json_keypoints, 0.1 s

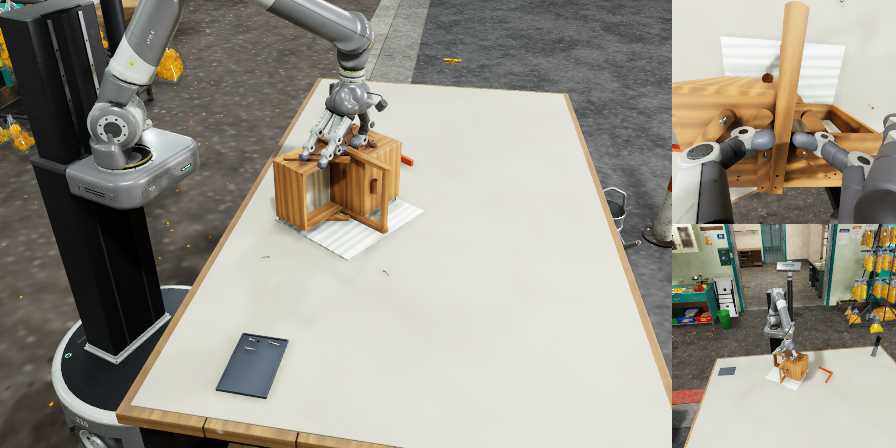R 550 261 190, -1 -5 -100, -25 -97 5, 20, tips 0 -23 158, 30 124 157, 0 21 160, -30 125 157. Base. Camera 1168 -934 855, -40 73 -55, 88 48 0
{"arm": {"points": [551.3, 267.2, 309.4, 555.2, 280.8, 188.6, 545.0, 242.0, 190.6], "thumb": [0.0, -22.7, 157.7], "index": [30.3, 124.4, 156.8], "middle": [0.0, 20.7, 160.0], "ring": [-30.3, 124.7, 156.7]}, "base": [0.0, 0.0, 0.000]}

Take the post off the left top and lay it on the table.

{"arm": {"points": [550.6, 264.7, 309.3, 554.4, 278.2, 188.4, 544.3, 239.5, 190.4], "thumb": [0.0, -22.9, 157.8], "index": [30.3, 124.4, 156.7], "middle": [0.0, 20.8, 160.0], "ring": [-30.3, 124.8, 156.5]}}
